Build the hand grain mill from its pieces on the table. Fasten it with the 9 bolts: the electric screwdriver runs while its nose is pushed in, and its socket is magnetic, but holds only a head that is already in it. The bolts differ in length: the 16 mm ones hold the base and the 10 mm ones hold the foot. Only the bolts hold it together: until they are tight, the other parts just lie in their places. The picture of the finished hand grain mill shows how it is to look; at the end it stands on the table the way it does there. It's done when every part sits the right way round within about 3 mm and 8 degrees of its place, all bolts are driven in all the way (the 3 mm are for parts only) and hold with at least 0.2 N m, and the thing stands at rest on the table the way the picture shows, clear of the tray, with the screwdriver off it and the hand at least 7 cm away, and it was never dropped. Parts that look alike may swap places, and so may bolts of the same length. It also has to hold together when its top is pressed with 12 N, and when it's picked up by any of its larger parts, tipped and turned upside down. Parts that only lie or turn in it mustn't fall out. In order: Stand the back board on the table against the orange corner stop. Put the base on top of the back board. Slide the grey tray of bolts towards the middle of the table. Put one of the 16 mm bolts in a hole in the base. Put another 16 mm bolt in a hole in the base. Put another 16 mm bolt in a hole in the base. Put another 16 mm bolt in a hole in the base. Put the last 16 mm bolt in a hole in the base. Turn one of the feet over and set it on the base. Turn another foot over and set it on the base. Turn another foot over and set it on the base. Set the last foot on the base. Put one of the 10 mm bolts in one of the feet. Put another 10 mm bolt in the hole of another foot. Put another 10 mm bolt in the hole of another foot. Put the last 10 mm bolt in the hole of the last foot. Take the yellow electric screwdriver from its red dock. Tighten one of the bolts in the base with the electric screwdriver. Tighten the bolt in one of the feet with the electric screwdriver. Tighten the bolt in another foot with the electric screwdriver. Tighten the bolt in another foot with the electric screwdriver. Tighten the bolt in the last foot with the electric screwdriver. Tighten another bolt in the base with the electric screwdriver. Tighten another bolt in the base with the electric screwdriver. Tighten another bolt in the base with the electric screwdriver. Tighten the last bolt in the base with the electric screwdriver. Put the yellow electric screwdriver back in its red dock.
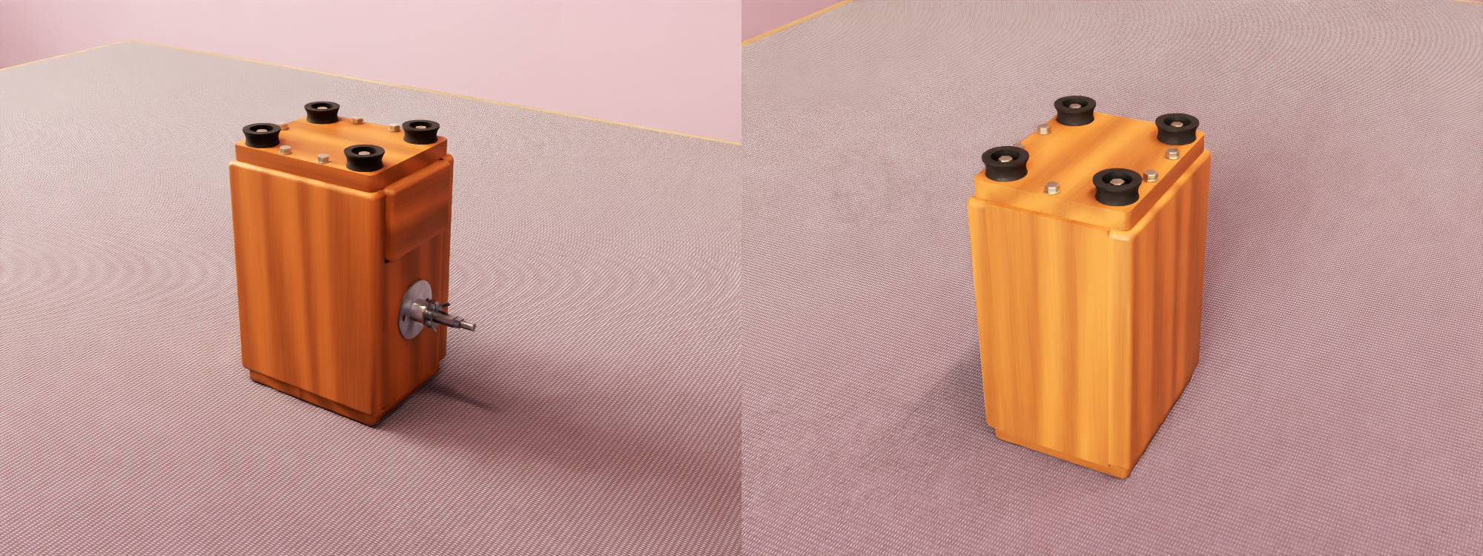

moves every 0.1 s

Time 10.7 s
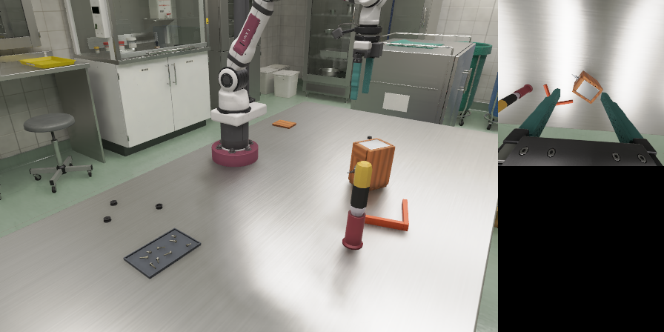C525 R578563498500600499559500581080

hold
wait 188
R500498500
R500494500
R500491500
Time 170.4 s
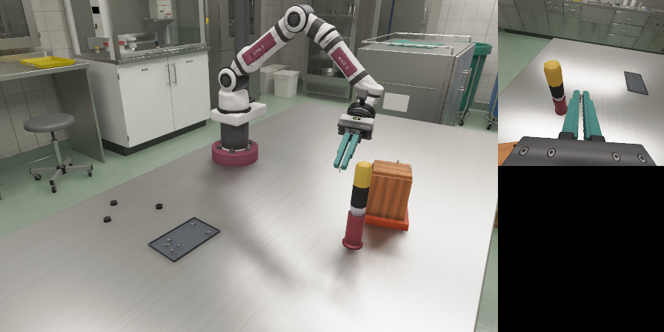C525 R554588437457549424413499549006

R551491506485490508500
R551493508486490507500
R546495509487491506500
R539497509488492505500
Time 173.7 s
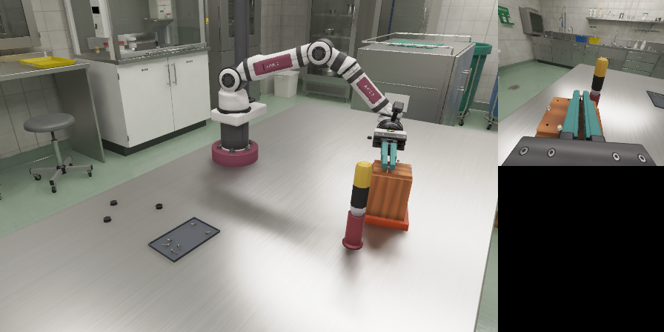C525 R583592443468520407406499533006

R500503500
R500503500
R500502500
hold
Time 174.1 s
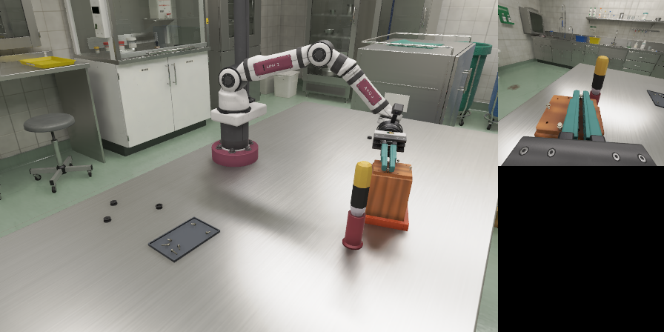C525 R583593443468520407406499533006

R500500500500500500514
R500500500500500500505
hold
hold
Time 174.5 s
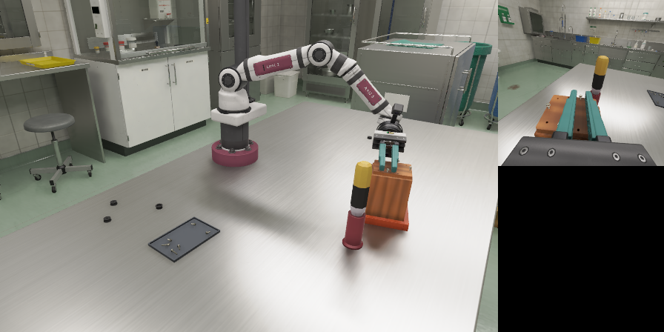C525 R583593443468520407406499533012

hold
hold
hold
hold
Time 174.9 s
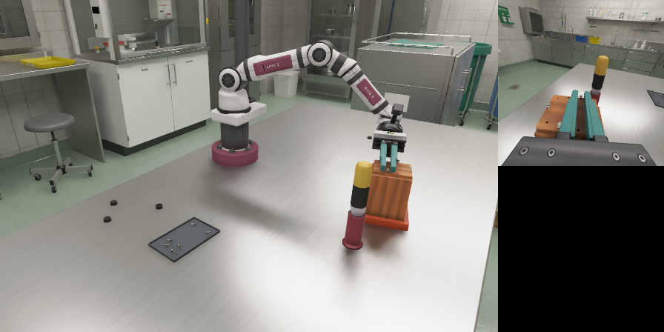C525 R583593443468520407406499533011

hold
hold
hold
hold
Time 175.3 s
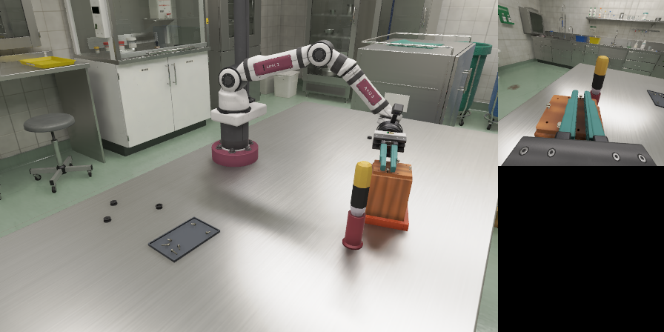C525 R583593443468520407406499533011

hold
hold
hold
hold
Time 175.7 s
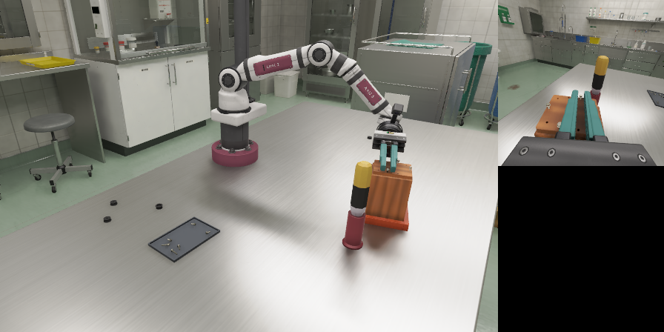C525 R583593443468520407406499533011

hold
hold
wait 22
R500499501
R501496502
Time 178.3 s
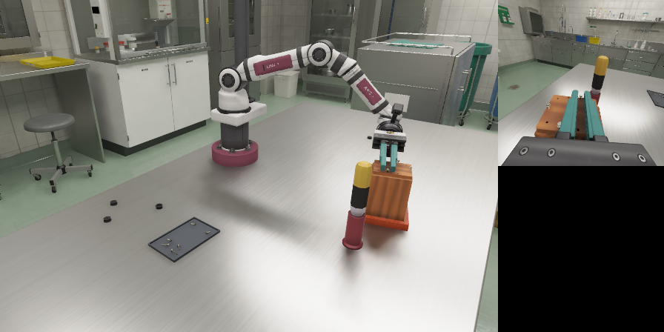C525 R583593443468520407406499533011

R501492504
R500490505
R497489504501502500500
R489492500503505499500
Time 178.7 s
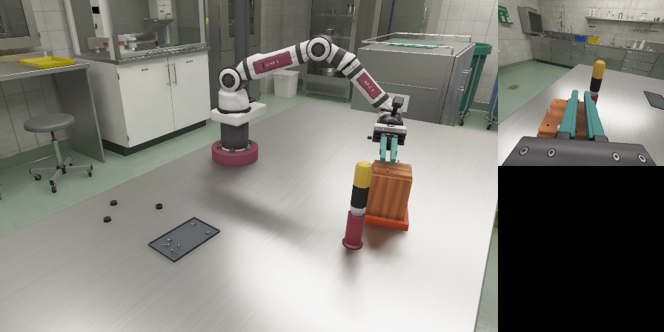C525 R582588445466521408406499534011

R479496496506509497500
R467498493509514495500
R457499493512518494503
R449501494513521492500
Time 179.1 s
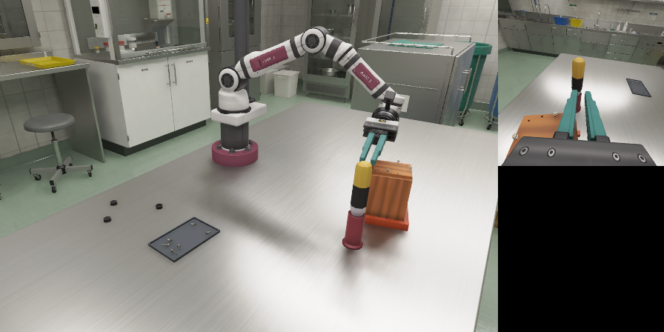C525 R567588442450537422416499554014

R445503495513523490496
R445506494513523489500
R446510492513523488500
R447512492511523488500
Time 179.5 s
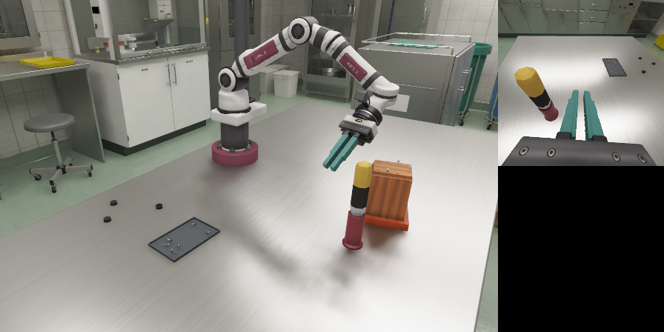C525 R543591439437559450438500579009

R448513492509523487500
R448515492508522486500
R449515491507521486500
R451515490506521486500
